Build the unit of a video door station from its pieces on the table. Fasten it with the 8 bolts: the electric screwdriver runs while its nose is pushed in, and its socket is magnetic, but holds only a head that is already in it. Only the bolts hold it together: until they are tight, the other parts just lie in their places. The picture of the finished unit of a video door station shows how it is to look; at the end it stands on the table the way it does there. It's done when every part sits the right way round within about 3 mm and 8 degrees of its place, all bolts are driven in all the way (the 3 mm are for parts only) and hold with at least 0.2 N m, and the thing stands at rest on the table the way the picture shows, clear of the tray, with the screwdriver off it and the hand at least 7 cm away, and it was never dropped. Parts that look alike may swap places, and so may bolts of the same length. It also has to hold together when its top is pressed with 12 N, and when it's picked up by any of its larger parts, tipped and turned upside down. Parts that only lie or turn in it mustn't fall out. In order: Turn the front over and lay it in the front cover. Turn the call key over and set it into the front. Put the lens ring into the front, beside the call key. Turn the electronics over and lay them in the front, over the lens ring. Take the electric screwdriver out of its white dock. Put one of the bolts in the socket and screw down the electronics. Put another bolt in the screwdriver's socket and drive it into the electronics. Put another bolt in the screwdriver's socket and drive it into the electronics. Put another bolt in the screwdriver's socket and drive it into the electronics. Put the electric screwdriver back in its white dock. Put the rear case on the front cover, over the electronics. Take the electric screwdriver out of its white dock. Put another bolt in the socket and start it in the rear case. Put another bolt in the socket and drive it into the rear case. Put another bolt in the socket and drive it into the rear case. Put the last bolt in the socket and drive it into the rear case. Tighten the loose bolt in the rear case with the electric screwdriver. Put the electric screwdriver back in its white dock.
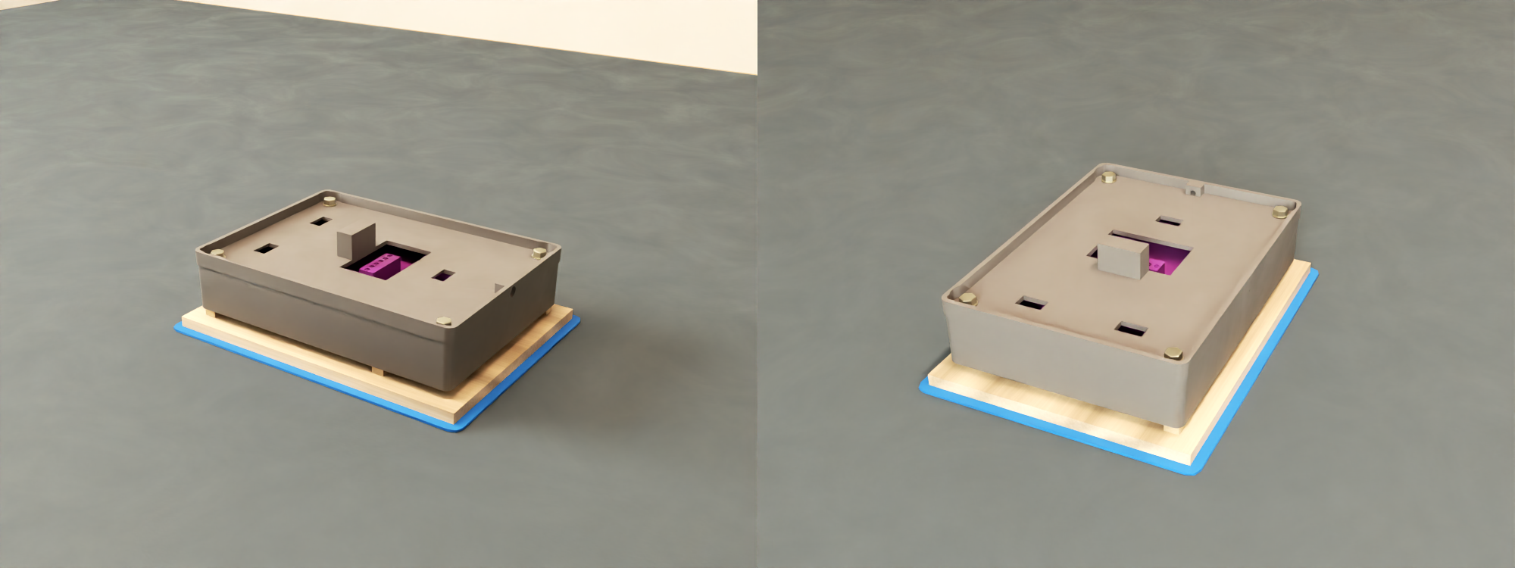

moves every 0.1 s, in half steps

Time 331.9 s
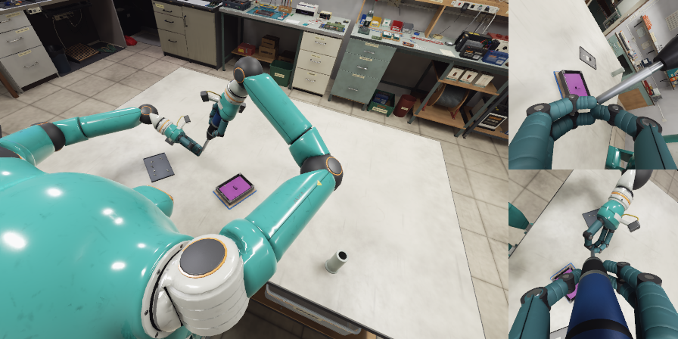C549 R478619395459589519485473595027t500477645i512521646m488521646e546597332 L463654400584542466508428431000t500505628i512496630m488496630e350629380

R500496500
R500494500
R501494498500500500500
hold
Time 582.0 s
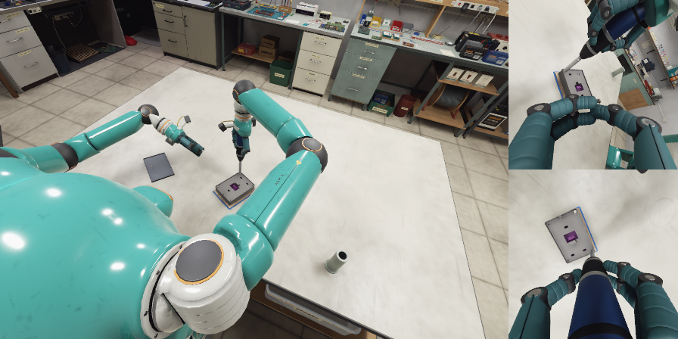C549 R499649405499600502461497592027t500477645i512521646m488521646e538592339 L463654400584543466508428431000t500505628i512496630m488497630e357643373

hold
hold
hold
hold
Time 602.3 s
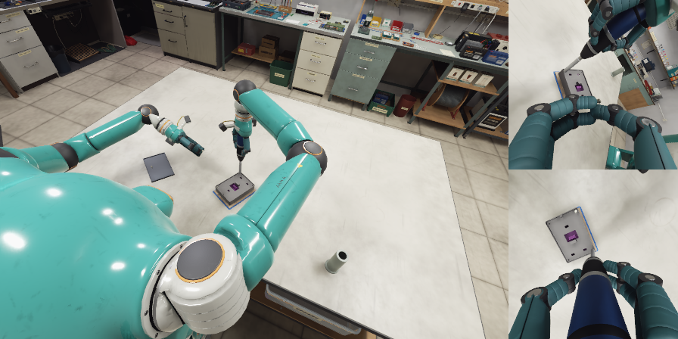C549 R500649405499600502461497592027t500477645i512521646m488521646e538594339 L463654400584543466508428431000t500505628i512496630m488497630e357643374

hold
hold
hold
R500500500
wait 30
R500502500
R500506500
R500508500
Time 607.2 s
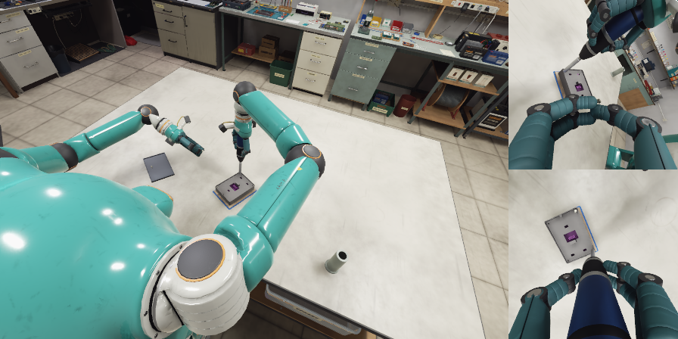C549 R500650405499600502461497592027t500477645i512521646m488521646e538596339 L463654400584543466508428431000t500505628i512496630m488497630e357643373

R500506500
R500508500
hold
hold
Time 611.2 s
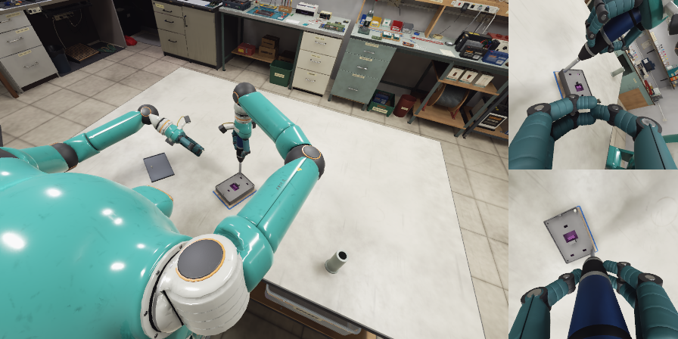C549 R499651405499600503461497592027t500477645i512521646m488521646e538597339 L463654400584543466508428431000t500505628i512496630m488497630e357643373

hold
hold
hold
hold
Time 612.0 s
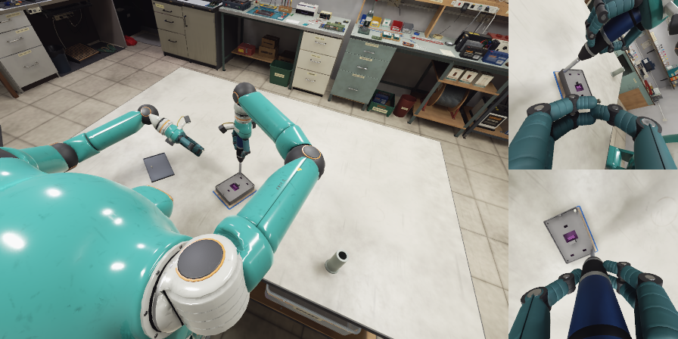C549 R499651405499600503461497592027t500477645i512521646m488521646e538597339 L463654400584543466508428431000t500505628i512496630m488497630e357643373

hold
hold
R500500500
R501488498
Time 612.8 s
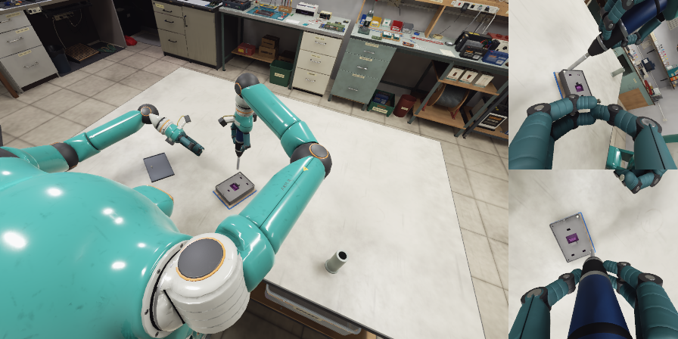C549 R498640403492600506456491589027t500477645i512521646m488522646e541593337 L463654400584543466508428431000t500505628i512496630m488497630e357643374

R475416468515474530500
R471418466519472532500e541490463
R466428473520472530500
R463440480516478524500
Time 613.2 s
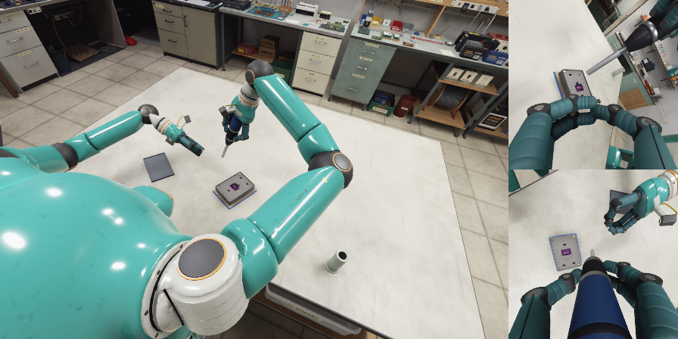C549 R491623396468594516443468576027t500477645i512521646m488521646e550592329 L463654400584543466508428431000t500505628i512496630m488497630e357643373

R461460490511486515500
R462476502507492509500
R469490507
R480496507
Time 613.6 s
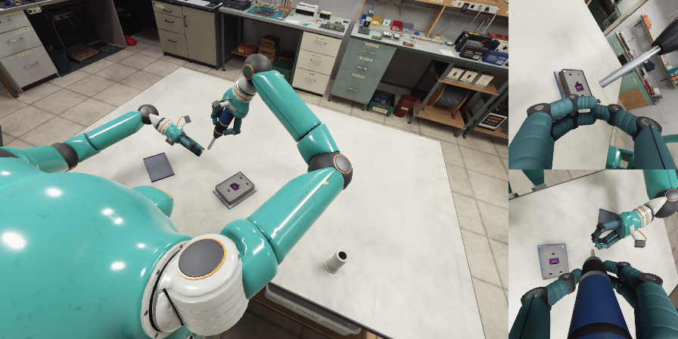C549 R483617396460590518441459569027t500477645i512521646m488521646e549592330 L463654400584543466508428431000t500505628i512496630m488497630e357643373

R488498504
R495498502
hold
hold
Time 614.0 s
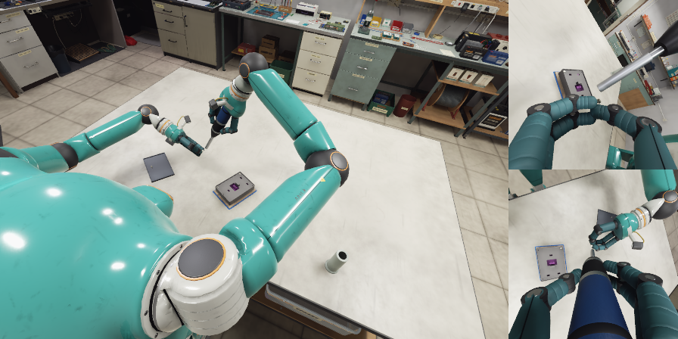C549 R481617397460590518441459570027t500477645i512521646m488521646e548592331 L463654400584543466508428431000t500505628i512496630m488497630e357643373

hold
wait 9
L500500500499500497500
R496498498 L500502500496500488500
R492498494 L498504499492500477500
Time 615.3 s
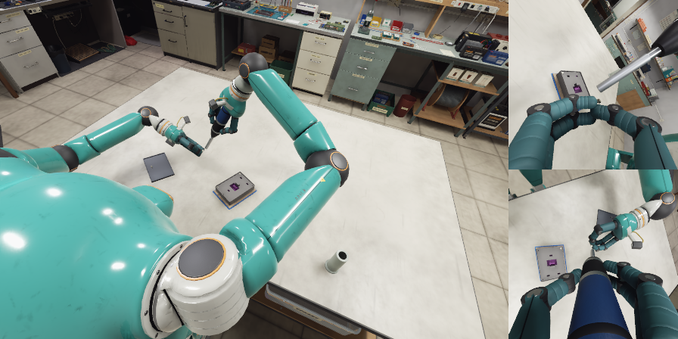C549 R481617396460590518441459570027t500477645i512521646m488521646e547592331 L463654400586537465504427432000t500505628i512496630m488497630e357644372

R486498492 L497504501488500471500
R484498491 L498502499485500468500
R487498495 L500504500487500469500
R491498496 L500504500491500475500
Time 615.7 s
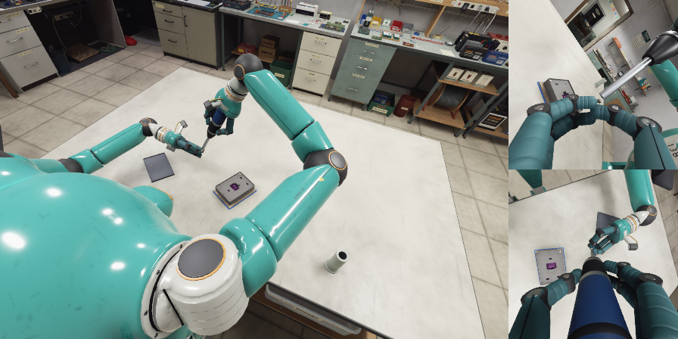C549 R478617395460590518441459570027t500477645i512521646m488521646e547592332 L463654400592513463486422439000t500505628i512496630m488497630e360652366

L500500500495500487500
hold
hold
L500500500500500500500
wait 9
R500500500
R500502500
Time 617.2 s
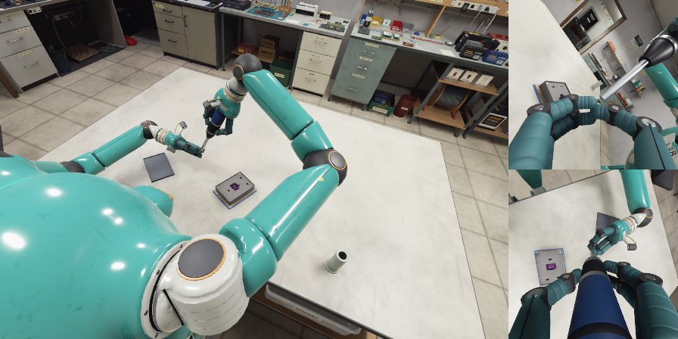C549 R477617395460590518441459570027t500477645i512521646m488521646e547592332 L463654400592509462483421441000t500505628i512496630m488497630e362654364

R501504498
R501502498 L500498500502500505500
L500498500508500518500
L500496500511500526500
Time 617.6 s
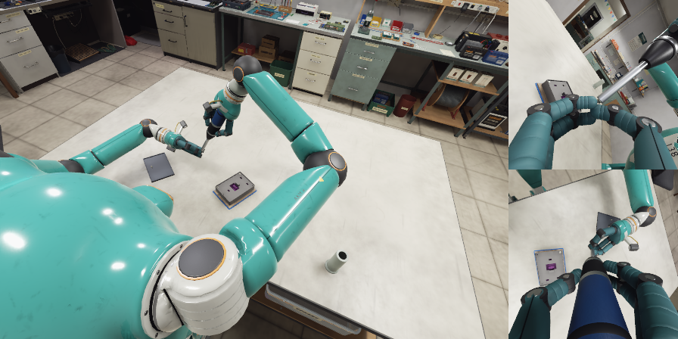C549 R477618395460590518441459570027t500477645i512521646m488521646e547593332 L463654400591515463488422439000t500505628i512496630m488497630e360652366

L501496498512500529500
L501496498512500529500
L500494500512500529500
R500498500494514504500 L500496500509500521500
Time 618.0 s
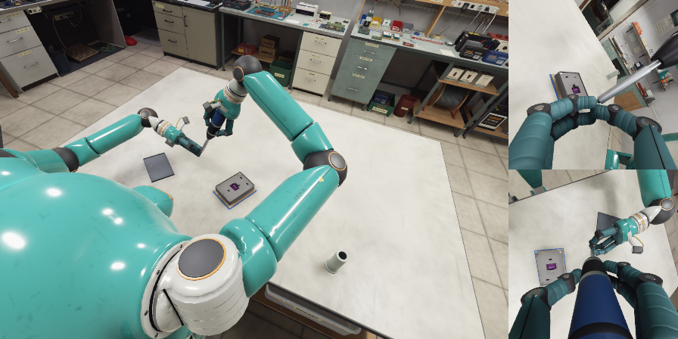C549 R477618395460590518441459570027t500477645i512521646m488521646e547592332 L463654400586538465505427432000t500505628i512496630m488497630e357644372

R500500500484542508500
R501500498474562511500 L501498498501500503500
R499498497471568512500t500530486e503488497
R498498499471568512500 L502498501
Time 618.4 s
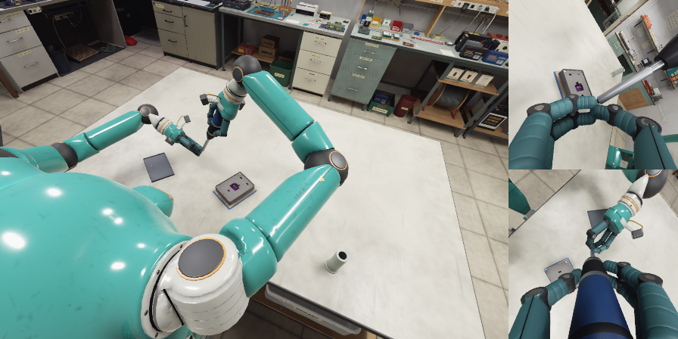C549 R477618395461590519477470593027t500477645i512521646m488521646e547591331 L463654400584543466508428431000t500505628i512496630m488497630e357643373

R500500500471568512500
R498500499470568514500
R498498499470568514500
R498498499478552510500 Lt500497498i500503498m500503498
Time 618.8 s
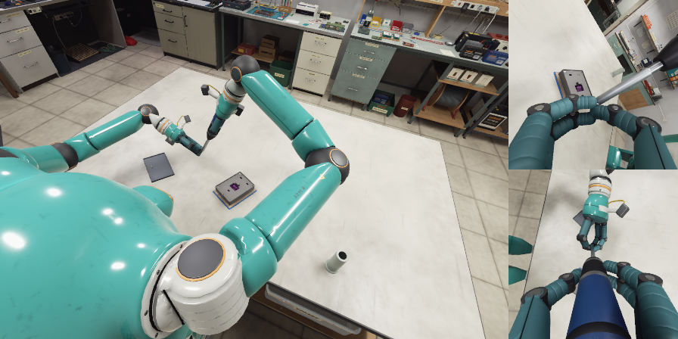C549 R477618395462591519528492596027t500477645i512521646m488521646e547590331 L463654400584542466508428431000t500505628i512496630m488497630e357643374

R498498499490524504500
R500500500503490497500 L501502498
R500500500518456492500
R501500498528436490500e505504498 L500500500
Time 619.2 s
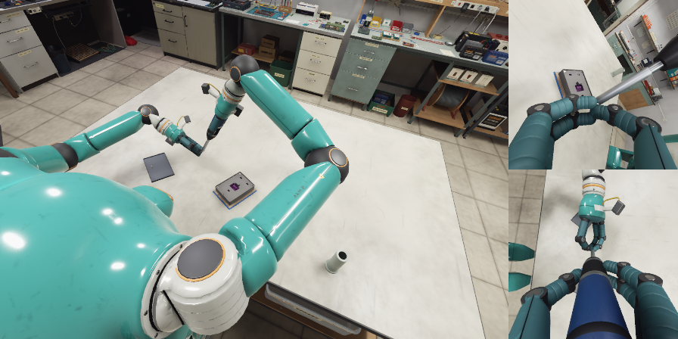C549 R477619395462591519524490597027t500477645i512521646m488521646e547590332 L463654400584542466508428431000t500505628i512496630m488497630e357643373

R501498498531430489500
R502498501524446490500 Lm500503499
R500498500511474494500
R500498500503492499500
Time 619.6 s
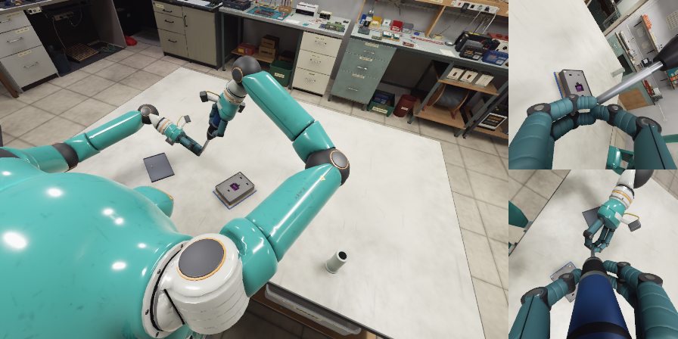C549 R478619395461590519486474595027t500477645i512521646m488521646e548591331 L463654400584542466508428431000t500505628i512496630m488497630e357643374

R501496498 Lt500498499i500502499m500502499
R503494499
hold
hold
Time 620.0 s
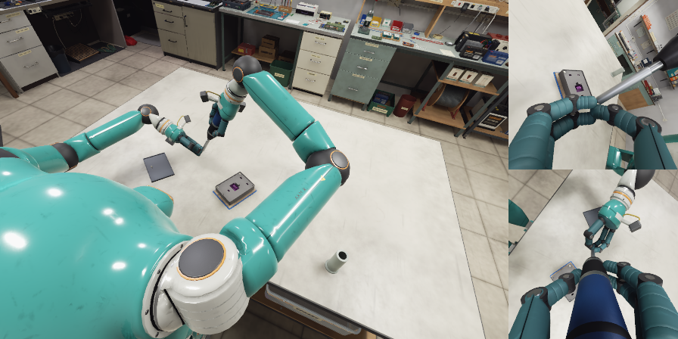C549 R478618394461590519485474595027t500477645i512521646m488521646e548591331 L463654400584542466508428431000t500505629i512496630m488497630e357643374

hold
hold
hold
Lt500499499m500501499
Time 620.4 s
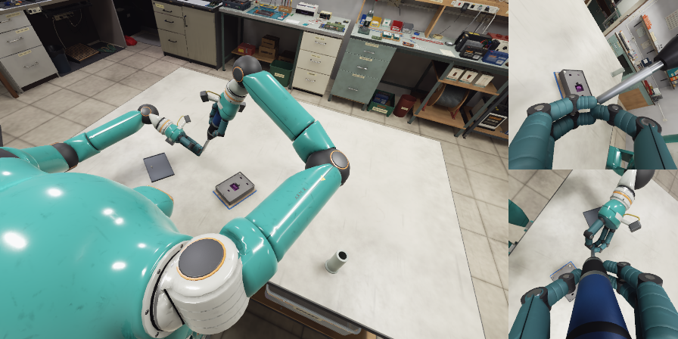C549 R478618395461590519485474595027t500477645i512521646m488521646e548591331 L463654400584542466508428431000t500505629i512496630m488497630e357643374

Lt500498499
Lm500502499
Lt500497498i500503498
R501496498 Lm500503498
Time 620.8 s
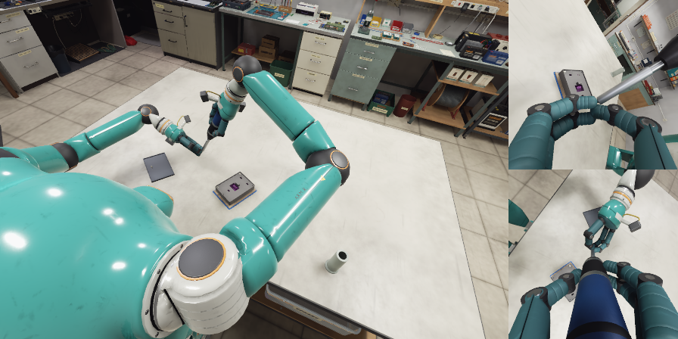C549 R478618395461590519485474595027t500477645i512521646m488521646e548591331 L463654400584542466508428431000t500505628i512497630m488497630e357643374

R501494498
hold
hold
hold
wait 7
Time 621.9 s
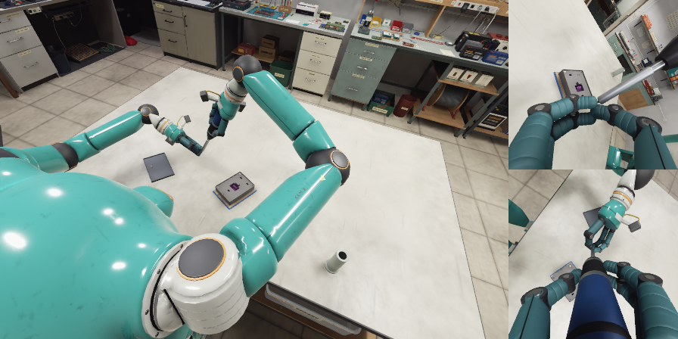C549 R478618394461590519485474595027t500477645i512521646m488521646e548591331 L463654400584543466508428431000t500505628i512497630m488497630e357643374

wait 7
Lt500498499i500501499m500501500
Lt500503500i500496500m500496500
Lt500507501i500492501m500492501
Lt500508501i500492501m500492501
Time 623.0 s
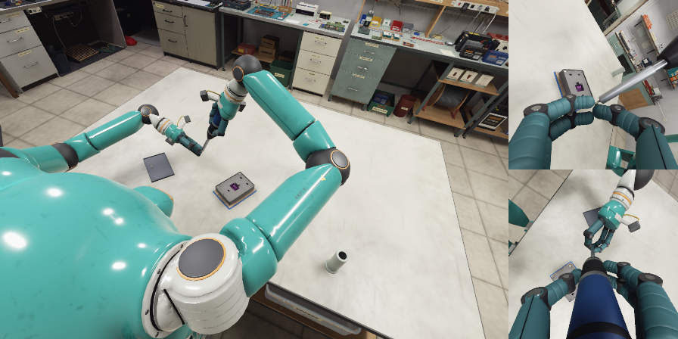C549 R478618394461590519485474595027t500477645i512521646m488521646e548591331 L463654400584543466508428431000t500509629i512492631m488492630e357643374

hold
Li500497500m500497500
hold
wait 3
R505496498 L496498500
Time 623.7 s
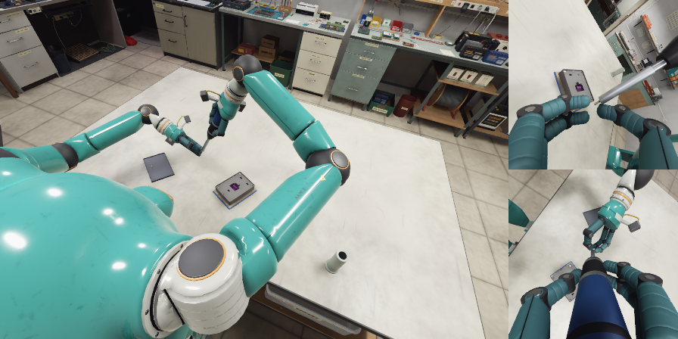C549 R478618394461590519485474595027t500477645i512521646m488521646e548591331 L463654400584542466508428431008t500513629i512488631m488488631e357643374

R512492496 L490494502
R525494493500498496500 L480490507502502501500
R539502490498496490500 L469486511504502500500
R556520491496494483500 L463488515513506499500
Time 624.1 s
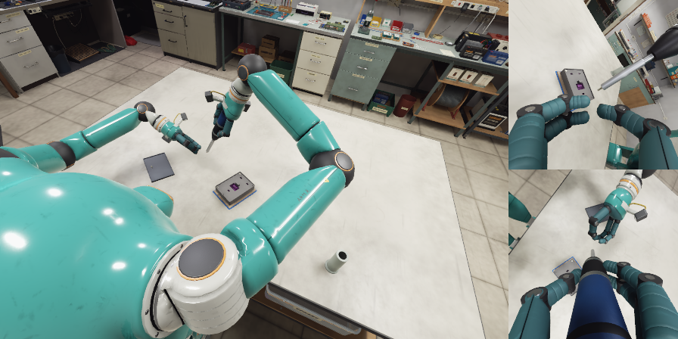C549 R483618393463591518483475595027t500477645i512521646m488521646e550590329 L459652401584543466508430429008t500513629i512488631m488488631e354642374

R567538491495490476500 L462492514525514497500
R573548491492488473500 L465498511538520497500
R575556492491486470500 L466506508549528497500t500499500i500501500m500501500e481480503
R572558493491486470500 L470510505557534498500
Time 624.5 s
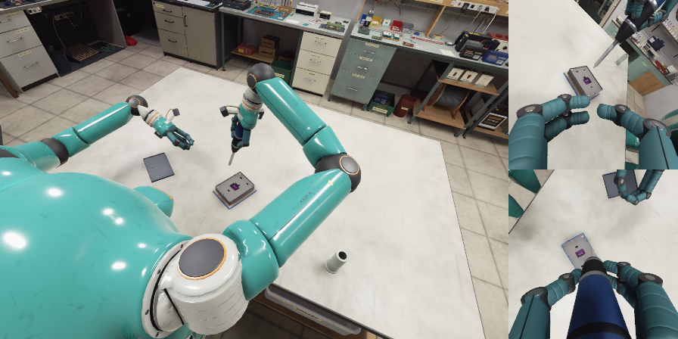C549 R499628391481598510471485594027t500477645i512521646m488521646e552591327 L451652404580550467494451413008t500513629i512488631m488488631e350638374

R568558492491488470500 L472512504560536497500
R555556493492490477500 L472516504560538497500
R540548497495492485500 L472514505558542496500
R522538498498494490500 L470512505555544497500
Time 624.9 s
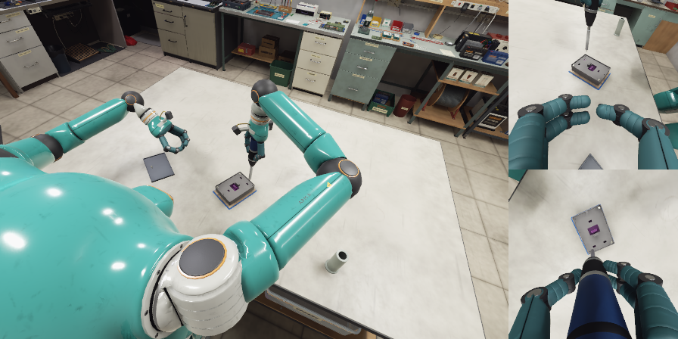C549 R512641390497600503461496592027t500477645i512521646m488521646e553593325 L445655405572563470467494406007t500512629i512489631m488489630e347635375

R509530499498498495500 L470512505555546499500
R501520498 L472514504555548499500
R498512499 L474514504552548500500t500499500i500501500m500501500
R500506500 L472514504549550501500
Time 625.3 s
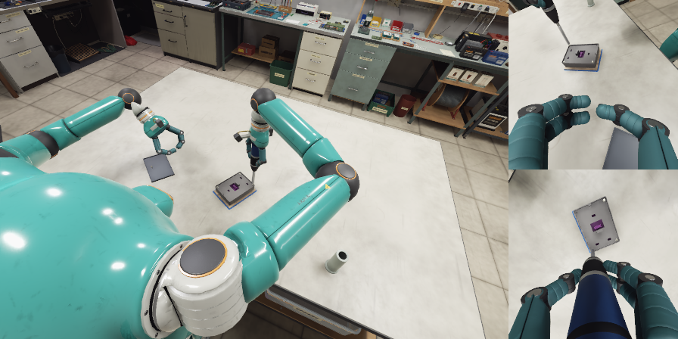C549 R513646390499600502461498592027t500477645i512521646m488521646e553596325 L438658406562574474436529428006t500512629i512489631m488489630e345633375

R500500500 L472512504548552500500
L472514504547554502500
L472514504544556503500
L472514504542556503500
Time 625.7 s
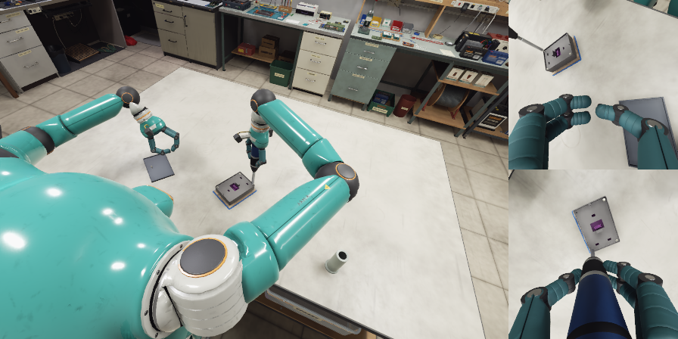C549 R513647390499600502461497592027t500477645i512521646m488521646e553596325 L432662407552583478415546473005t500512629i512489631m488490630e343630376

L472514505542558504500
L472514505539560505500
L472514504536560507500
L472514504534562506500
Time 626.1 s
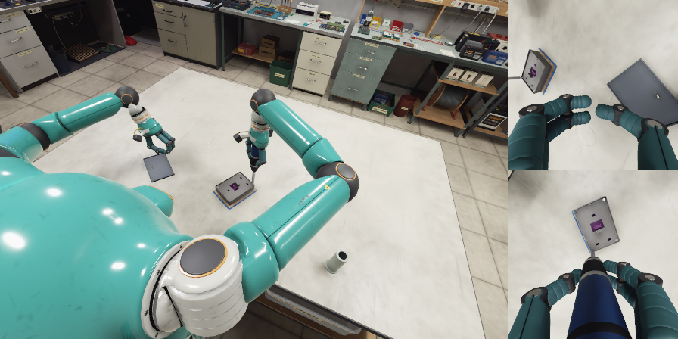C549 R513647390499600502461497592027t500477645i512521646m488521646e553596325 L425665408540590483413543525005t500512629i512489631m488490630e341626377

L472514504532564507500
L472514505531564509500
L472514505528564510500
L472514504526566511500
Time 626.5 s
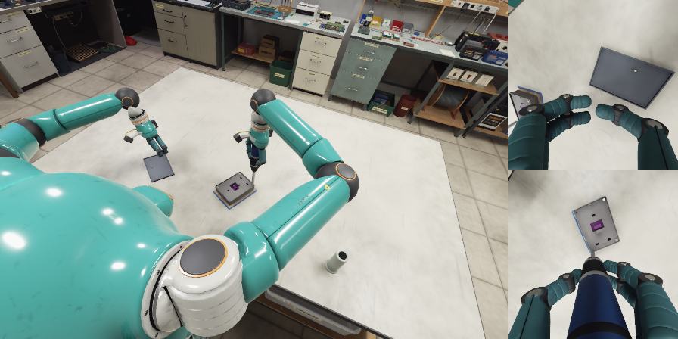C549 R513647390499600502461497592027t500477645i512521646m488521646e553596325 L419668410527595489435527571005t500512629i512489631m488490630e340623377

L472514504523566512500
L472514504521566513500
L472514505519568512500
L474516506516568513500
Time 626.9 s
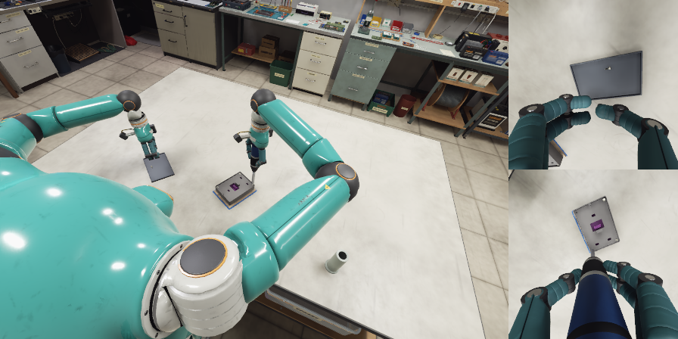C549 R513647390499600502461497592027t500477645i512521646m488521646e553596325 L412672411514599494478509597005t500512629i512489631m488490630e339620378

L474516504514566514500
L477520503512558514500
L480526502508550512500
L486528503505536509500
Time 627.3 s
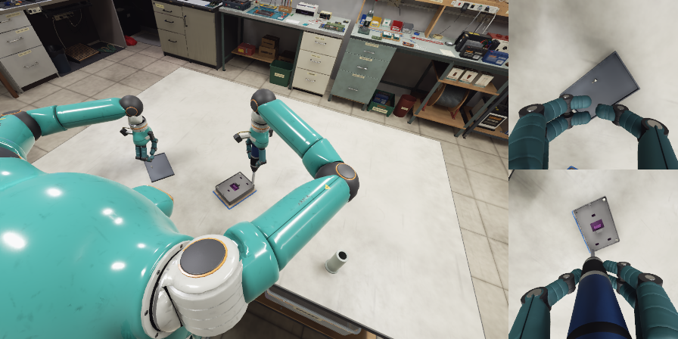C549 R513647390499600502461497592027t500477645i512521646m488521646e553596325 L407676412502600498522501598005t500512629i512489631m488490630e339618379

L491528501505520504500
L496526498
L500520500500502500500
L500512500
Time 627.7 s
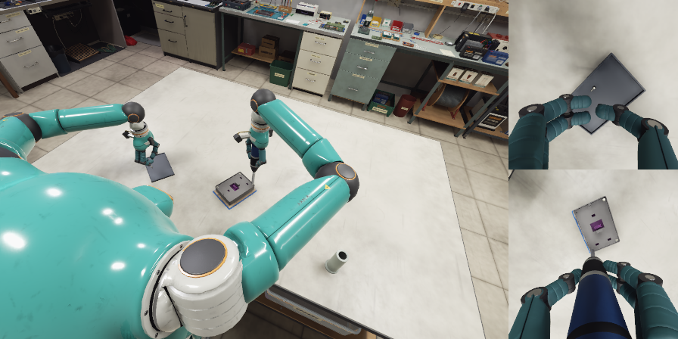C549 R513647390499600502461497592027t500477645i512521646m488521646e553596325 L406682412500600500531500595005t500512629i512489631m488490630e339620378

hold
hold
hold
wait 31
L500502500500502500500
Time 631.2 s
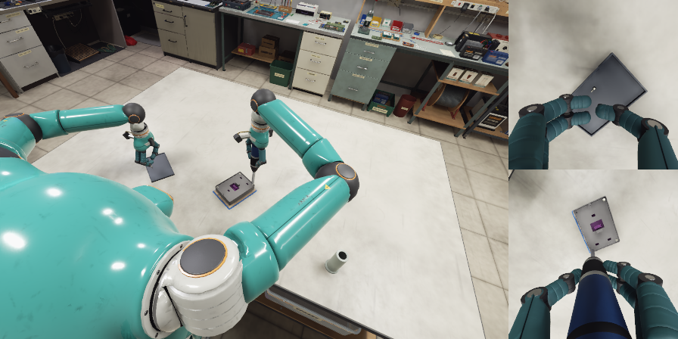C549 R513647390499600502461497592027t500477645i512521646m488521646e553596325 L406682412500600500531500595005t500512629i512489631m488490630e339620378

L500510500500506500500
L498522499500512500500
L498536499502518501500
L500542500502522501500
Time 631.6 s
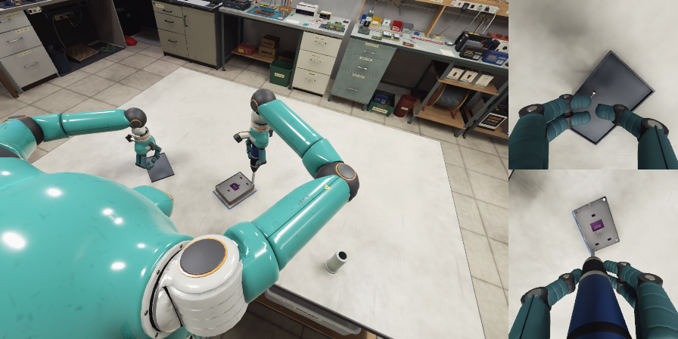C549 R513647390499600502461497592027t500477645i512521646m488521646e553596325 L406688412500600500541500591005t500512629i512489631m488490630e340622378

L500538500500518500500
L499530502500512500500
L500518500
L501510498
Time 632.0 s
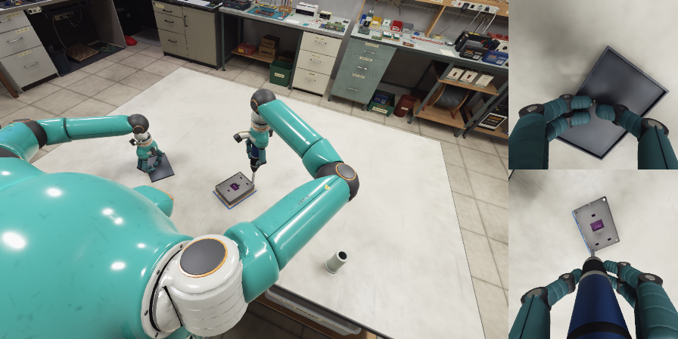C549 R513647390499600502461497592027t500477645i512521646m488521646e553596325 L406693412500600500547500588005t500512629i512490630m488490630e341624377

hold
hold
Lt500496500i500504501m500505500
hold
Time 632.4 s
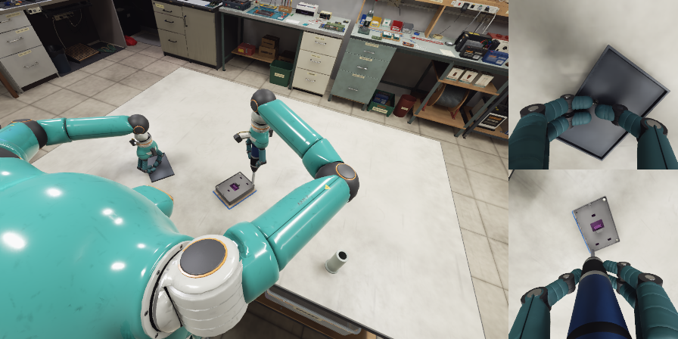C549 R513647390499600502461497592027t500477645i512521646m488521646e553596325 L406694412500600500547500588001t500510629i512492630m488492630e341624377

Lt500496500i500504501m500505500
Lt500501500i500499500m500501500
Lt500498499i500501499m500501499
Lt500496497i500503498m500503498
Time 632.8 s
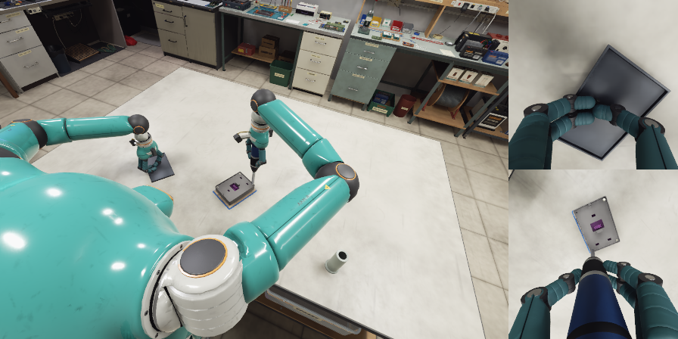C549 R513647390499600502461497592027t500477645i512521646m488521646e553596325 L406694412500600500547500588000t500507629i512494630m488495630e341624377

L498500499
L497496501t500497498i500503499m500503499
L499488502t500499500i500501500m500501500
L500472500
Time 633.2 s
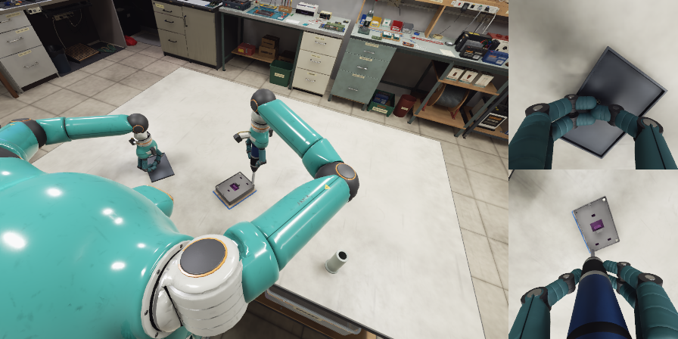C549 R513647390499600502461497592027t500477645i512521646m488521646e553596325 L406692412500600500547500588000t500506628i512496629m488496629e340624377

L501464498i500501500
L501466498
L500476500
L500488500
